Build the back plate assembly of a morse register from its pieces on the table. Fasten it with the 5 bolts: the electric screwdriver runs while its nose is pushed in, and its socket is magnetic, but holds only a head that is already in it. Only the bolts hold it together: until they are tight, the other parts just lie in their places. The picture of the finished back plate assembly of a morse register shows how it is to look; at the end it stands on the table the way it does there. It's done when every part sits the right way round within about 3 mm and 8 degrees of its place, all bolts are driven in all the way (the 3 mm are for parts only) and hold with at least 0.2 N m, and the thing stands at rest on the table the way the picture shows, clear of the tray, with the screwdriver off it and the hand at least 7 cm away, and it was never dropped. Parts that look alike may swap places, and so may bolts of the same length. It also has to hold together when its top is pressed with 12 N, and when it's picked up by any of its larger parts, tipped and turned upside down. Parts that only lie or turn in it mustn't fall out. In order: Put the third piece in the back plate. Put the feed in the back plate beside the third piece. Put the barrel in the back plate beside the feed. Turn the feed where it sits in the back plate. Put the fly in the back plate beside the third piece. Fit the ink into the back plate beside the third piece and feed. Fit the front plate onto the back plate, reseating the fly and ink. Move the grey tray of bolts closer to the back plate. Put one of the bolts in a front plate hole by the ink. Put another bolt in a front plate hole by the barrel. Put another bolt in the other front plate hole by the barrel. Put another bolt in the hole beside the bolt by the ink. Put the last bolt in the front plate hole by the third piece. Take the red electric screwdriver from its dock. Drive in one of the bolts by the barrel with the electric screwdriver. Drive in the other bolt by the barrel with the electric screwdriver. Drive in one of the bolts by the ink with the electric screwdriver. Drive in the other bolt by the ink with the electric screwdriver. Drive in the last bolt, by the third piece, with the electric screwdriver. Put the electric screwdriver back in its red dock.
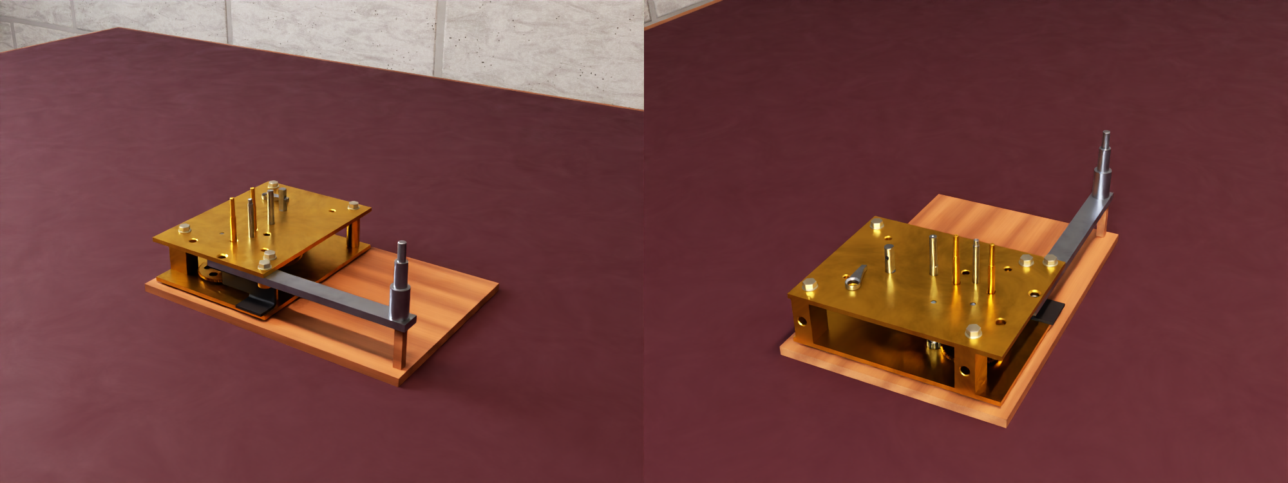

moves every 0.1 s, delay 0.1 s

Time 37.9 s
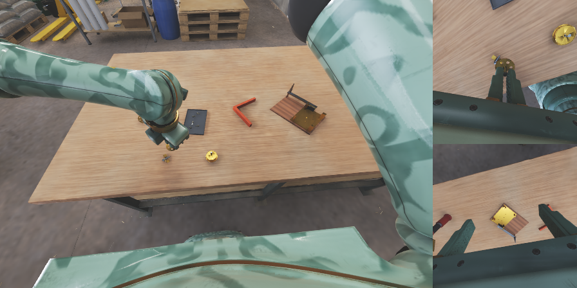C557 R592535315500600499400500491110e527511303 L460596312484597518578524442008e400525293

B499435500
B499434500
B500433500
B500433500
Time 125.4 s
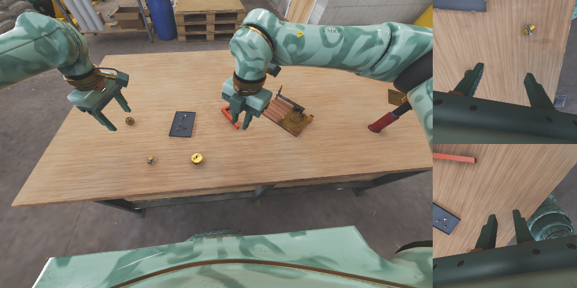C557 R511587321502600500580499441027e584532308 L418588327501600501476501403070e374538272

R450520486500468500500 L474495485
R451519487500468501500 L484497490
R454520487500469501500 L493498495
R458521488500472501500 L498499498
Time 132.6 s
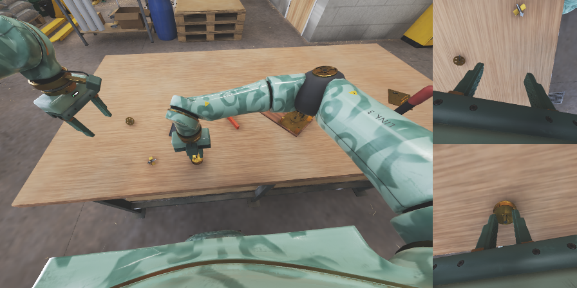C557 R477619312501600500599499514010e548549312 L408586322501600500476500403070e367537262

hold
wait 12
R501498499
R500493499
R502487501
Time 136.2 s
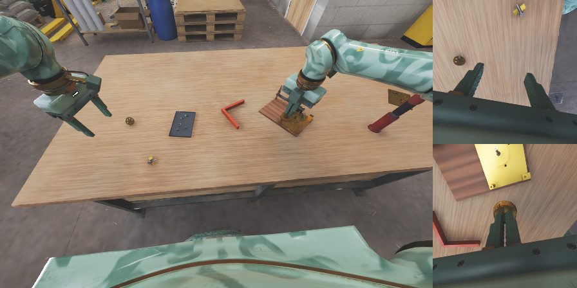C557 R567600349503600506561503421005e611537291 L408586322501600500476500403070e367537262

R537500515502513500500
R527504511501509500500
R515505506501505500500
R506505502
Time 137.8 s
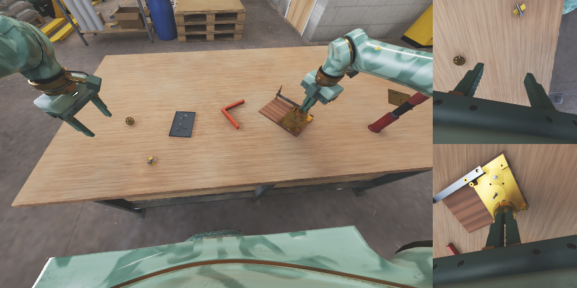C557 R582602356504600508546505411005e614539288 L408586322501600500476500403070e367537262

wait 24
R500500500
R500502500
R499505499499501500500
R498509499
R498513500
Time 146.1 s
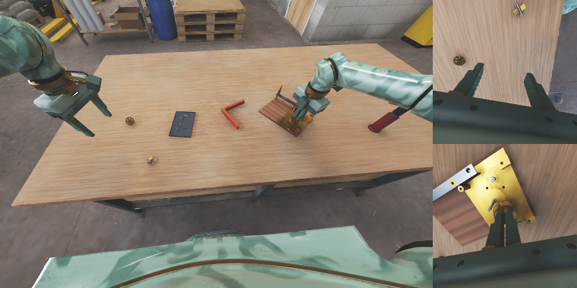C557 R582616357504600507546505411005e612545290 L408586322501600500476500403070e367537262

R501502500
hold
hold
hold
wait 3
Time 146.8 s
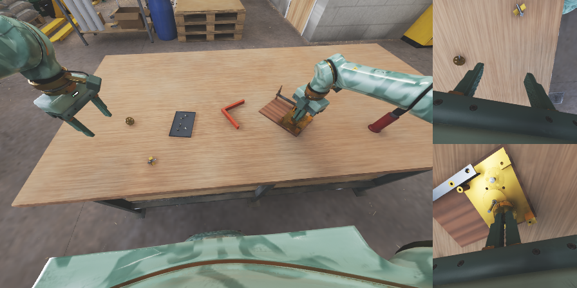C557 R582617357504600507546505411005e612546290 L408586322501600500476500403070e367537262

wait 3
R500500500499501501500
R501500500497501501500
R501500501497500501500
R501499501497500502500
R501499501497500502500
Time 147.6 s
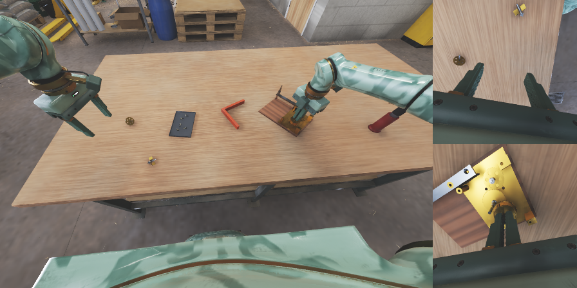C557 R582617358502600504545502411005e611546291 L408586322501600500476500403070e367537262

R501499501498500501500
R500499500499500500500
hold
hold
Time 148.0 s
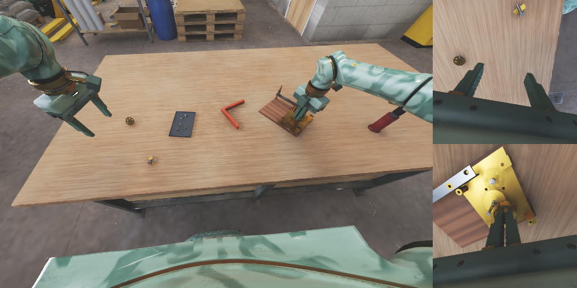C557 R583617358500600500545500411005e609546292 L408586322501600500476500403070e367537262

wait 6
R500500500500500500515
R500500500500500500511
hold
hold
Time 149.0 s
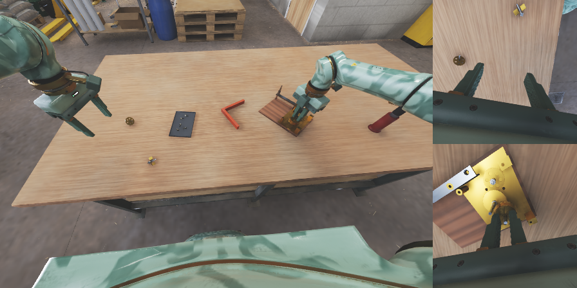C557 R583617358500600500545500411016e609546292 L408586322501600500476500403070e367537262

R500498499
R500496499
R500492500
R501488500
R501482499
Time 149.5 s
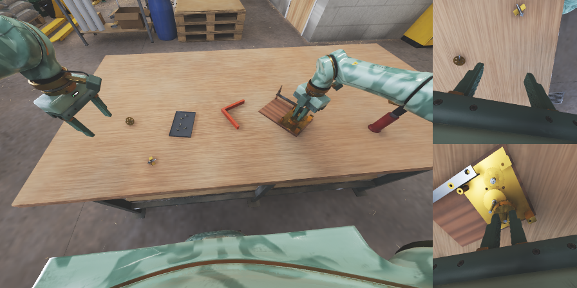C557 R583616358500600500545500411016e609545292 L408586322501600500476500403070e367537262

R500475499
R500472499
R500472500e502484500
R499476499500500500540
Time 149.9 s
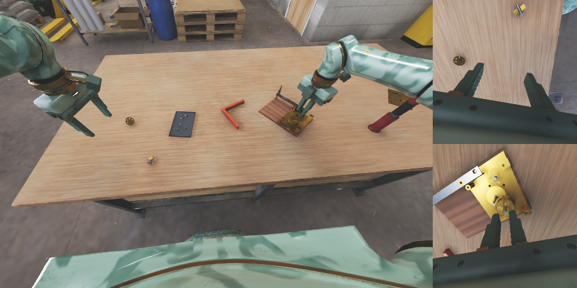C557 R583607358500600501545500411016e611541291 L408586322501600500476500403070e367537262

R500482499500500500540
R500489500500500500533
hold
R500499500
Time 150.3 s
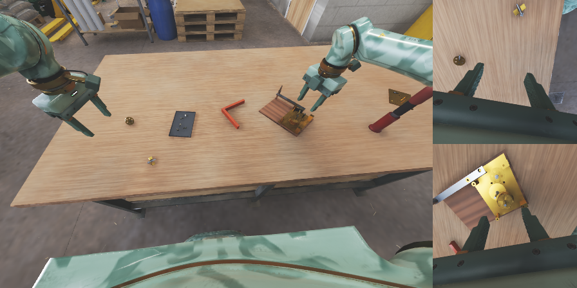C557 R583598358500600501545501411068e611536291 L408585322501600500476500403070e367537262

hold
hold
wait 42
R501500500499498500460
R501502502499494500460
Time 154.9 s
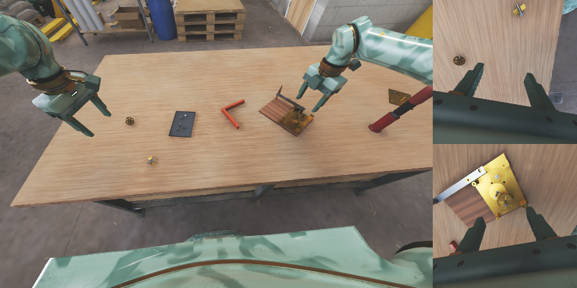C557 R583598358500600501545500411070e611536291 L408586322501600500476500403070e367537262

R502505505499487501460
R504509508499479501477
R505511509499475501500
R505511510499474501500
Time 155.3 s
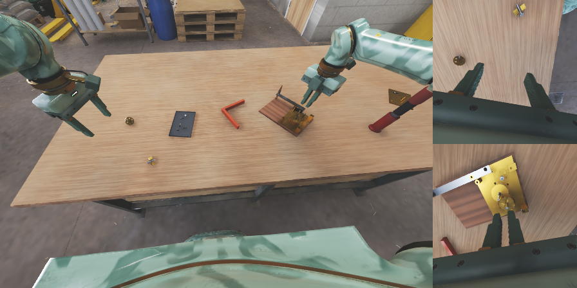C557 R584601360500600499561499421011e609537293 L408586322501600500476500403070e367537262

R505509509499477501500
R504506506499483501500
R502503503500491500500
hold
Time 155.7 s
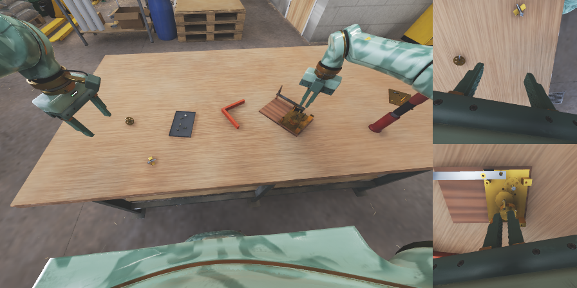C557 R586605363499600496583499444011e605538296 L408586322501600500476500403070e367537262

hold
R500499499500500500500
hold
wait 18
R500501500
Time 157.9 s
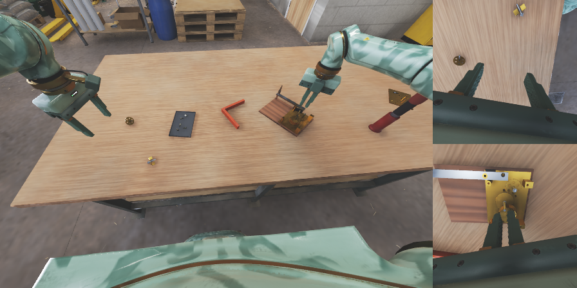C557 R586605364499600496585499447011e605538297 L408586322501600500476500403070e367537262

R500502500
R500505499
R500509499
R500511499
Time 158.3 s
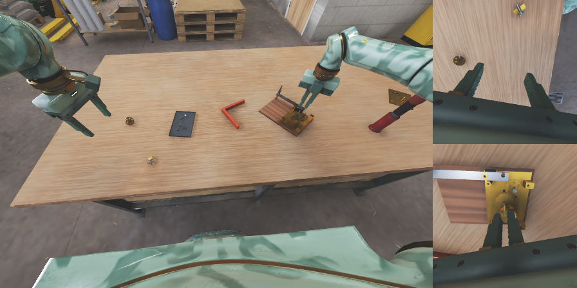C557 R586607364499600496585499447011e604539297 L408586322501600500476500403070e367537262

R500511499
R500510499
R500509499
R500507500
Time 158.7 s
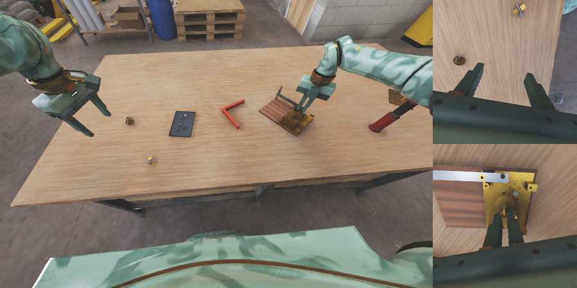C557 R586612364499600496585499447011e604541297 L408586322501600500476500403070e367537262

R500506499
R500504499
R500503499
R500502500
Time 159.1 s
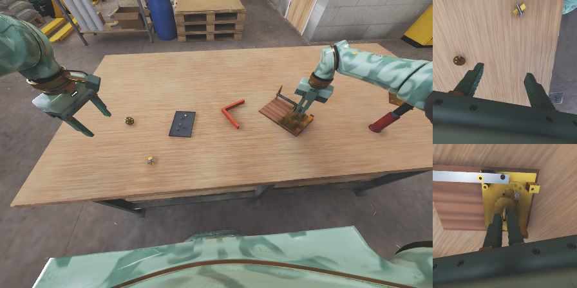C557 R586614364499600496585499447011e604543297 L408586322501600500476500403070e367537262

R500502500
hold
hold
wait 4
R500499499501500500497
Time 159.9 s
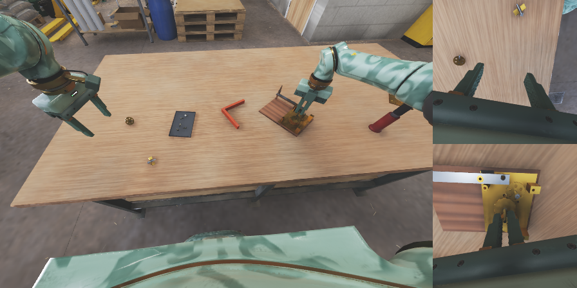C557 R586615364499600496585499447011e603543297 L408586322501600500476500403070e367537262

hold
R500499500500500500497
hold
R500500500
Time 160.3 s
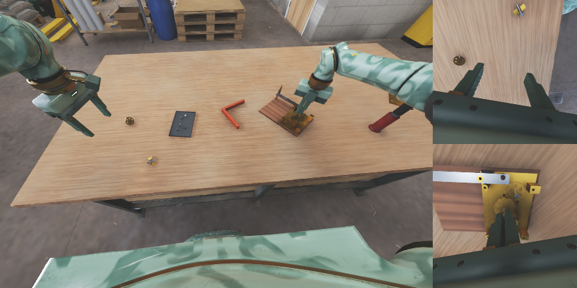C557 R586615364499600497585499447003e604543297 L408586322501600500476500403070e367537262

hold
hold
R500500500500500500508
hold
hold
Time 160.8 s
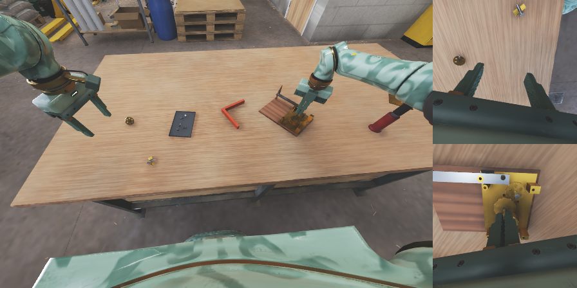C557 R586615364499600497585499447003e603543297 L408586322501600500476500403070e367537262

R500500499501500500508
hold
hold
hold
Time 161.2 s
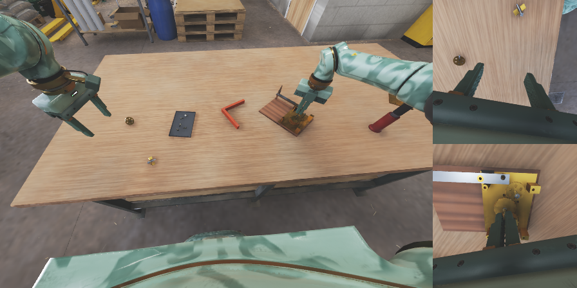C557 R586615364499600497585499447004e604543297 L408586322501600500476500403070e367537262

hold
hold
R500500500500500500490
hold
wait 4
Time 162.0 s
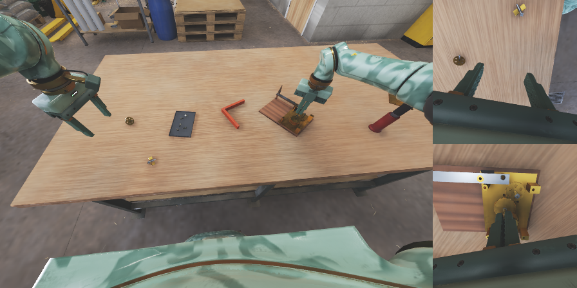C557 R586615364499600497585499447003e604543297 L408586322501600500476500403070e367537262

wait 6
R501499501498500501500
R501499501496500502500
R500499501
R500499500499503500500
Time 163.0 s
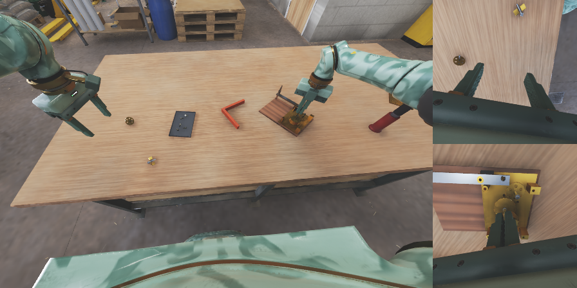C557 R586615364497600493585499447003e602543298 L408586322501600500476500403070e367537262

R500499500500517499500
R500499500499532498500
R500499500499539497500
R500500500499541496500
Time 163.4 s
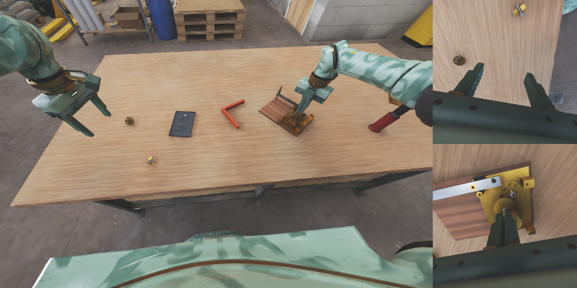C557 R586615364497600493564496423003e601544299 L408586322501600500476500403070e367537262

R500500499499542496500
R500499499499541497500
R500499500499541497500
R500499500499541497500
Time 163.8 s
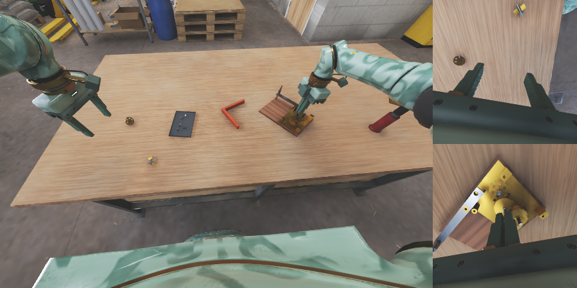C557 R586615364498600493508493401003e602545298 L408586322501600500476500403070e367537262

R500500499499542497500
R500500499499542497500
R500500500499541497500
R500499500499538497500
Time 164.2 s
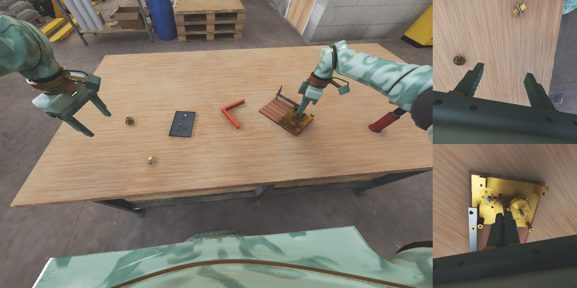C557 R586615364498600492449492414003e602546298 L408586322501600500476500403070e367537262

R500499500499524498500
R500499499500509499500
hold
hold
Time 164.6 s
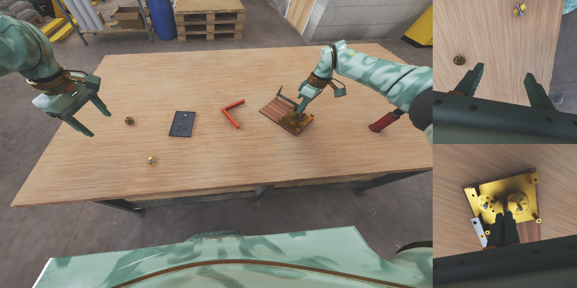C557 R586615364498600492426493433003e601547298 L408586322501600500476500403070e367537262

R500500499501500500500
R500500499502500499500
R500499499503500499500
R500499499503500499500
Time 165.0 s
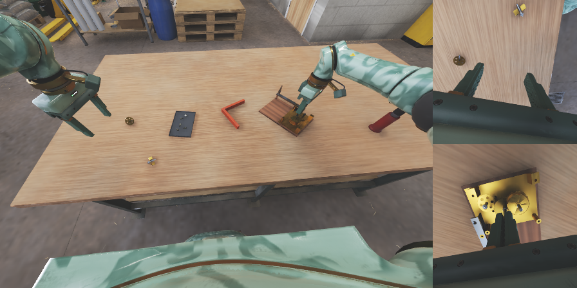C557 R586615364499600494426495433003e602547297 L408586322501600500476500403070e367537262

R500499499502500499500
R500499499502500498500
R500499499503500498500
R500499499503500499500
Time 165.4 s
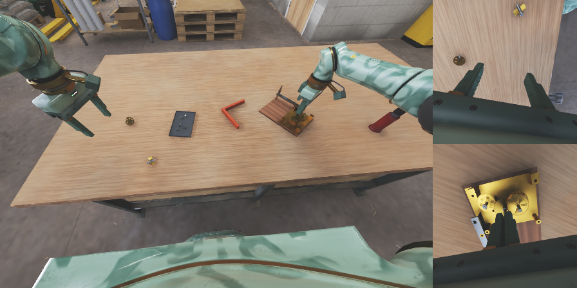C557 R586615364501600497426499433003e604547296 L408586322501600500476500403070e367537262

R500499499
hold
hold
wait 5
R500500500500500499514
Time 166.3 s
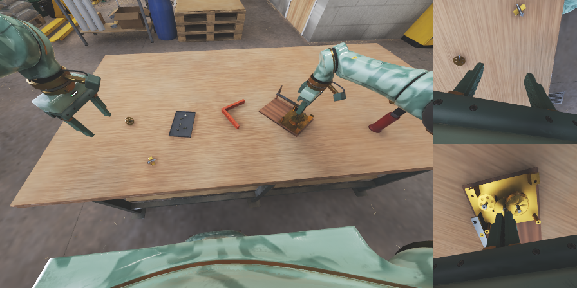C557 R586615363501600499426500433003e606547295 L408586322501600500476500403070e367537262

R500500500500500499507
hold
R500499499
R500498499
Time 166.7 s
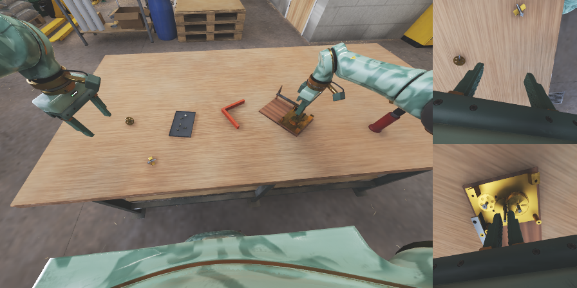C557 R586615364502600499426501433010e605547295 L408586322501600500476500403070e367537262

R500496499
R500493499
R500489499
R500484499
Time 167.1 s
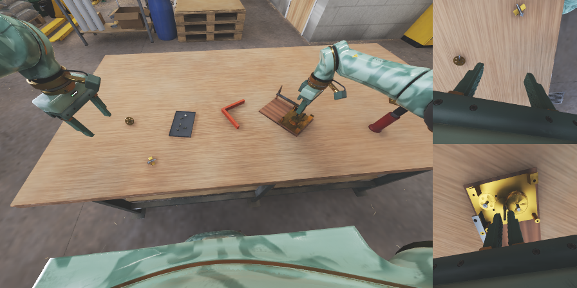C557 R586613363502600499426501433010e606546295 L408586322501600500476500403070e367537262

R500477500
R500473500
R500472500
R500475499500500500540
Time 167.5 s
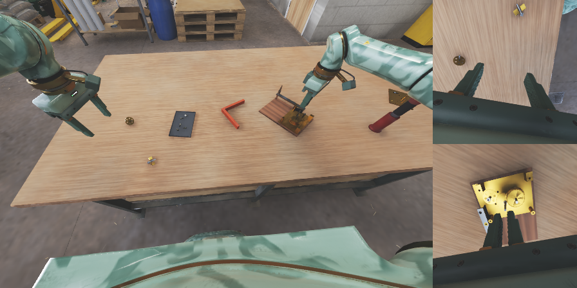C557 R586603363502600499426501433010e607542294 L408586322501600500476500403070e367537262

R500481499500500500540
R500488499500500500540
R500495500500500500520
hold
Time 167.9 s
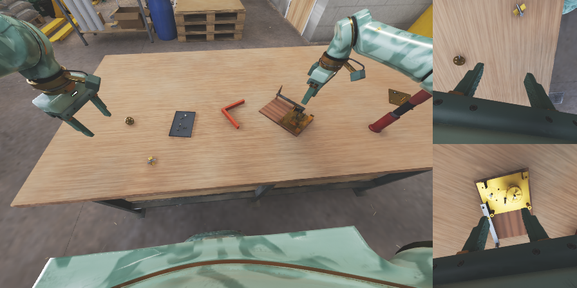C557 R586596363502600500426501433069e608538294 L408586322501600500476500403070e367537262

hold
hold
hold
hold
hold
R500499499
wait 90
L502501498500498500481
L506504497500494500500
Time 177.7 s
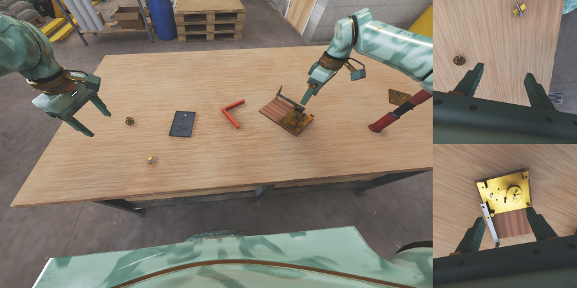C557 R586596363502600500426501433070e608538294 L408586322501600500476500403070e367537262

L513508495499488500500
L520513492499482499500
L528518489499475499500
L533523486498468499500
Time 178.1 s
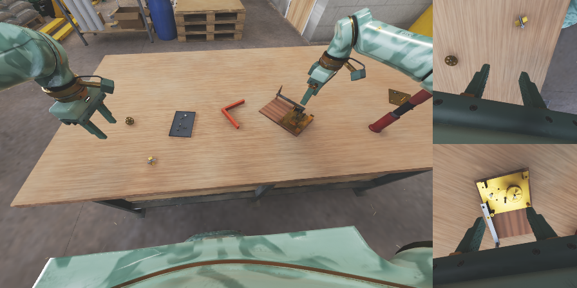C557 R586596363502600500426501433070e607538294 L414590319502600499497499400051e368538263

L535525486498467500500
L532527487499470500500
L526527489499475499500
L518524491499483499500
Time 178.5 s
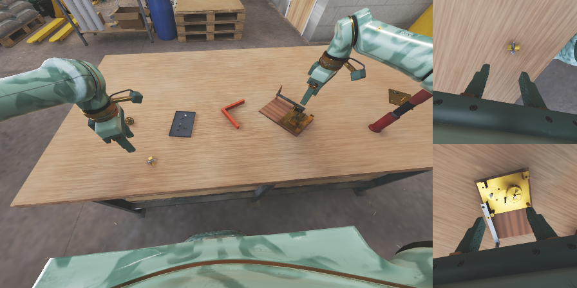C557 R586596363502600500426501433070e607538294 L428602313502600498542497409051e371540268

L511518495499490500500
L505512497
L501507499
L500503499
